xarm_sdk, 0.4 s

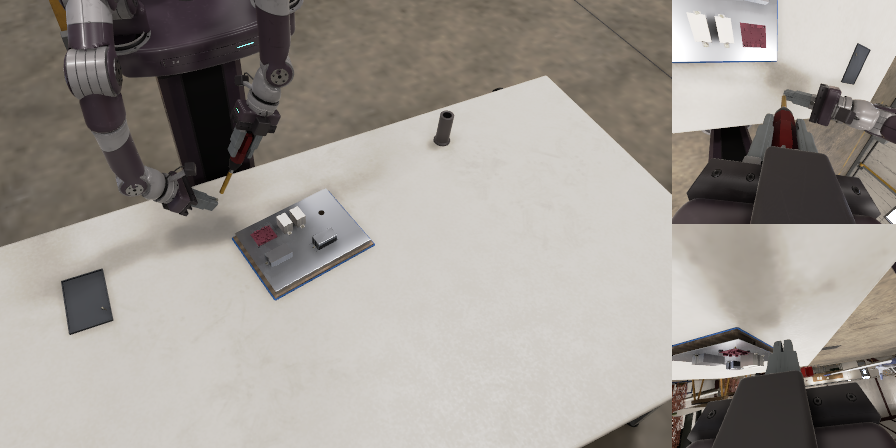R 335 -119 64, 0 68 -73, -100 0 1, 2. L 341 -23 216, 2 -47 -88, -1 -88 47, 30. Base. Camera 1300 -242 1193, -55 27 -79, 42 91 2
right.set_servo_cartesian([334.7, -119.5, 63.7, 179.6, 43.2, -90.4])
right.set_gripper_position(17)
left.set_servo_cartesian([341.0, -23.4, 216.1, 152.2, -0.9, 0.2])
left.set_gripper_position(274)
base.move(0.0, 0.0, 0.0)

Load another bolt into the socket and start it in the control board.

right.set_servo_cartesian([337.0, -113.5, 72.3, 179.4, 43.9, -90.4])
right.set_gripper_position(0)
left.set_servo_cartesian([341.0, -23.4, 216.8, 152.1, -1.0, 0.2])
left.set_gripper_position(1)
